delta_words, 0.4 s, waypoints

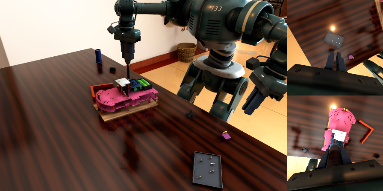R -71 367 968, 0 100 -1, -85 0 52, 31. L 310 375 552, -34 94 1, 3 0 100, 9. Base. Camera 634, 0 51 86, 100 0 0

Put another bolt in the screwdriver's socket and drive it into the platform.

R down 6 close 31 L away 1 open 1 B500500500
